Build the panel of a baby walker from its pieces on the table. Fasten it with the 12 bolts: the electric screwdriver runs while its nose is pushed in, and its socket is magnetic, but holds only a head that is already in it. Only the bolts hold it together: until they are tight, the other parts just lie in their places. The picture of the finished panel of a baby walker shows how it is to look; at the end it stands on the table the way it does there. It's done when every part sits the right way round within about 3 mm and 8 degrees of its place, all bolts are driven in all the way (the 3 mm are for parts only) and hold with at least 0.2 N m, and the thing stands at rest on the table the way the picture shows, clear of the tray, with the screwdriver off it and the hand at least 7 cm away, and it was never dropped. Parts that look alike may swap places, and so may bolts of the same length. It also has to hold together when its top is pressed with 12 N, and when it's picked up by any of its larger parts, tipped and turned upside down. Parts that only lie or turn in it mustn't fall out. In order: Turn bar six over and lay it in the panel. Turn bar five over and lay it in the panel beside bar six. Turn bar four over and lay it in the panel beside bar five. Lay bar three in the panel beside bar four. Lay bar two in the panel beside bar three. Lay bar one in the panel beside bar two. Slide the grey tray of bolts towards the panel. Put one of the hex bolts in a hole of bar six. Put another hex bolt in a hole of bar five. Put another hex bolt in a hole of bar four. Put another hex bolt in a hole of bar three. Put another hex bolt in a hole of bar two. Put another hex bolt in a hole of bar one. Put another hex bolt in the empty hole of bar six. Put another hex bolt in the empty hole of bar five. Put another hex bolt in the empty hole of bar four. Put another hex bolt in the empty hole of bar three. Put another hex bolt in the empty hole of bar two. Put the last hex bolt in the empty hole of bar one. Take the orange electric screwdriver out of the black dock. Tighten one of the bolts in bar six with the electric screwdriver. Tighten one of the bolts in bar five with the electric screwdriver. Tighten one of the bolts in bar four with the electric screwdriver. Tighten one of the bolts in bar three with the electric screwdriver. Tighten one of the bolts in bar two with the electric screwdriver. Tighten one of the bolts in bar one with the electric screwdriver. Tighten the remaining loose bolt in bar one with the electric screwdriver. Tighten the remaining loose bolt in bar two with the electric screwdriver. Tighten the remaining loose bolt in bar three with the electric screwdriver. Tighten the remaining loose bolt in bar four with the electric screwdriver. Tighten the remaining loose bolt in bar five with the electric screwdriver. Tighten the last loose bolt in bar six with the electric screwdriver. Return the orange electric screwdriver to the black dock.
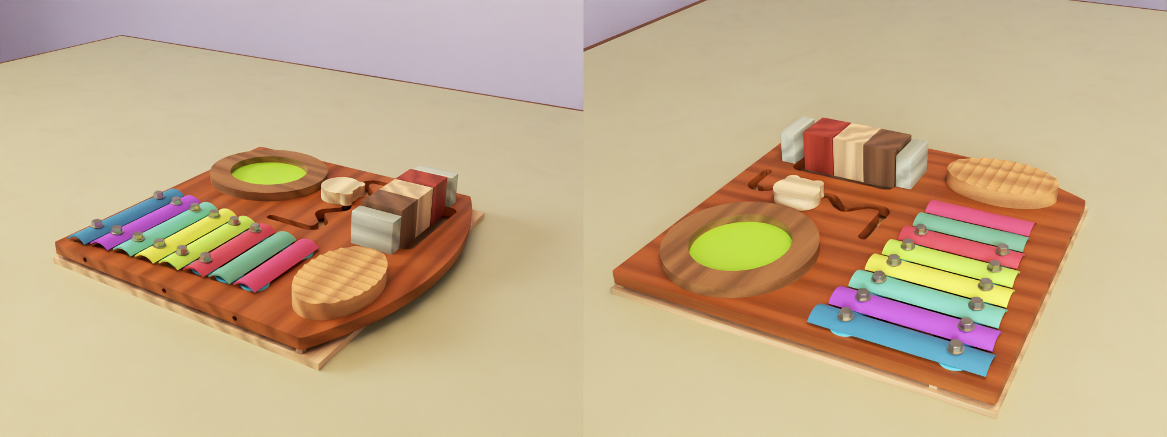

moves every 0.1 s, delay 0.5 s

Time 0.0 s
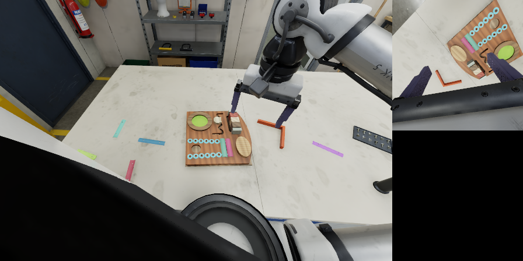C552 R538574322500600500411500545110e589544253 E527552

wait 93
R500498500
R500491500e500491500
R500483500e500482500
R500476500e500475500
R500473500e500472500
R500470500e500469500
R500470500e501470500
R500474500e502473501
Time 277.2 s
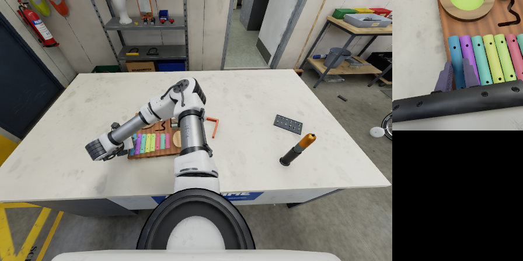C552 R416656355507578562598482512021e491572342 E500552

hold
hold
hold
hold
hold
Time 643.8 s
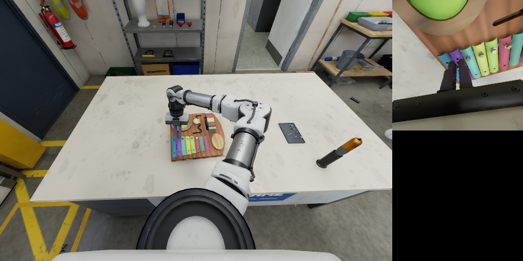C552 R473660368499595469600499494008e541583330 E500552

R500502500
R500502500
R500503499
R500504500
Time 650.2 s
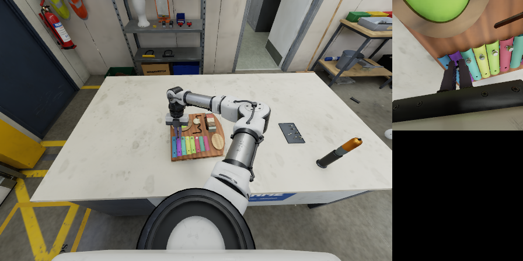C552 R473662368499595469600499494008e541584330 E500552

R500502500
R500502499
R499502500
R499502500
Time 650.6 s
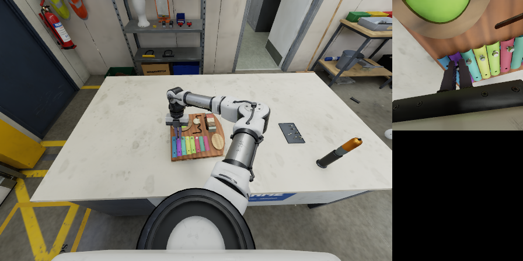C552 R473662368499595469600499494008e541585330 E500552

R500502500
R501502499
R501502499
hold
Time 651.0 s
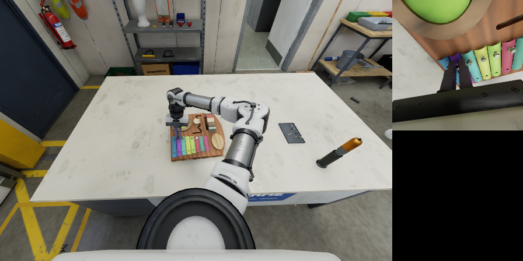C552 R473663368499595469600499494008e541585330 E500552

R500501500
hold
hold
hold
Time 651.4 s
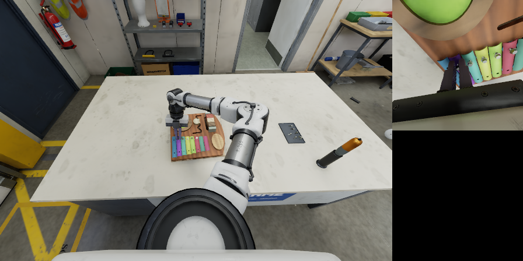C552 R473664368499595469600499494008e541585330 E500552

hold
hold
hold
hold
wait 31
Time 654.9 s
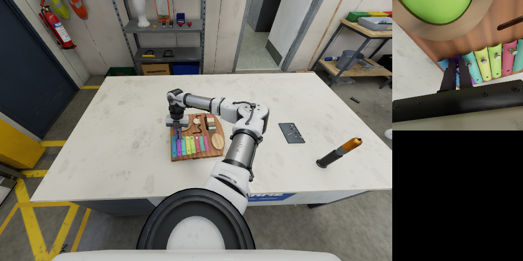C552 R473664368499595469600499494008e541585330 E500552

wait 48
R500500500500500500514
R500500500500500500506
hold
hold
hold
hold
hold
R500496500
R500490501
R503482501501500500500
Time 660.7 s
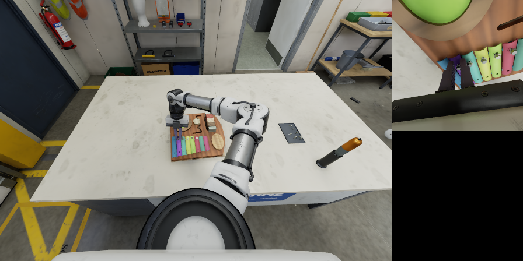C552 R473664368499595469600499494014e541585330 E500552

R508477501502501499500
R522481502504505496500
R540491503507509493500
R552499503509512491500
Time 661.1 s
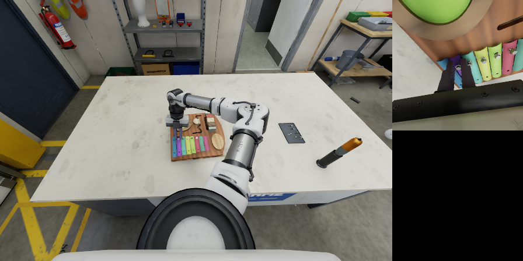C552 R473663368499595469600499494014e541584330 E500552

R555502504510512490500
R554503504510512489500
R554503503510512489500
R555502503510513490500
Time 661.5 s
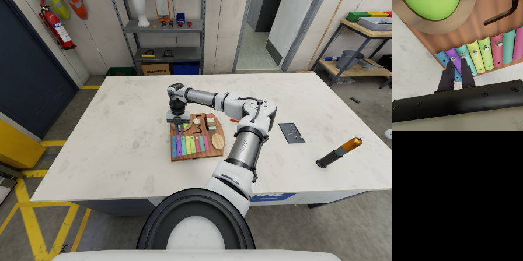C552 R479655369501596473599496489014e548578326 E500552

R556502502510513490500e521491477
R556502502510512490500
R556501502510512489500
R557500502510512489500
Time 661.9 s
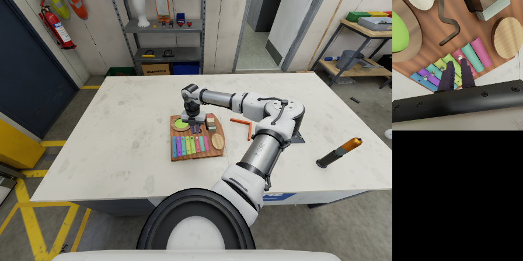C552 R505656370514598488593483469014e559571317 E500552

R556500501510512489500
R556501501510512490500
R556502502510512490500
R557502502510513489500
